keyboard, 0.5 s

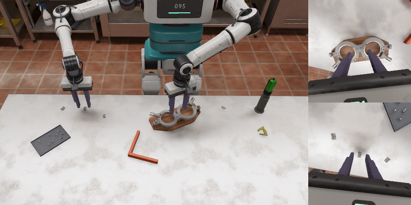R -340 950 842, 1 100 0, -100 1 -5, 40. L 114 904 777, 0 100 0, -91 0 -42, 57. Base. Camera 984, 0 74 67, 100 0 0

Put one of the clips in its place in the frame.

R> d1 f18
